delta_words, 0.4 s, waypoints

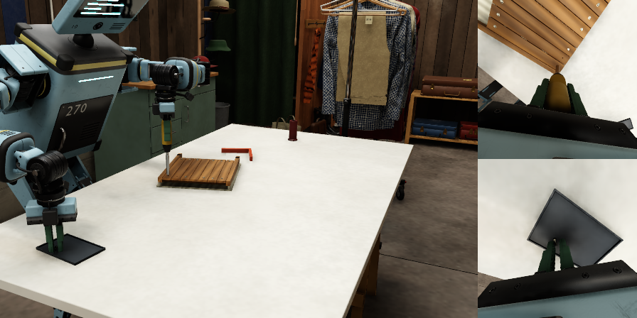R -450 553 1053, 0 100 0, 97 0 24, 10. L -241 387 1547, -1 100 0, 23 0 -97, 34. Base. Camera 1328, 0 29 96, 100 -2 0

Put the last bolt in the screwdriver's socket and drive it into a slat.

R down 1 tipaway 0 close 10 L right 1 down 5 away 1 close 9 B500500500
